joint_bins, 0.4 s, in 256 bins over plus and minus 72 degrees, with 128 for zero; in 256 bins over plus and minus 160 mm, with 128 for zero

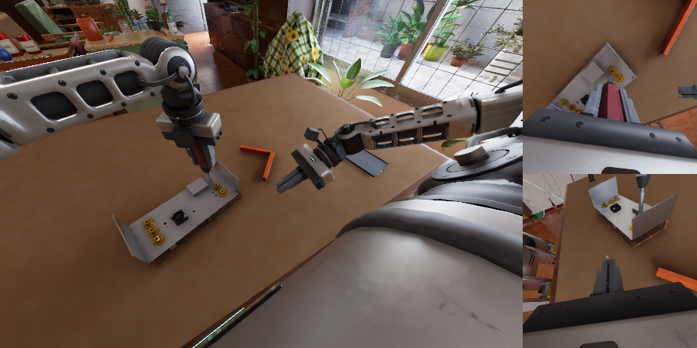R joints 28 93 -64 120 -27 41 -105, 301 -232 80, 15 85 -50, 98 -18 -2, 2. L joints 93 -3 -90 74 -87 90 33, 431 -88 152, 0 0 -100, -70 -72 0, 28. Torso joints 346. Base. Head -33 50. Camera 104 -42 455, 54 -35 -76, -55 -84 0

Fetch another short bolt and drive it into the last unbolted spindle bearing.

125 106 127 134 136 111 118 0 128 128 128 128 128 128 128 0 128 128 128 128 128 128
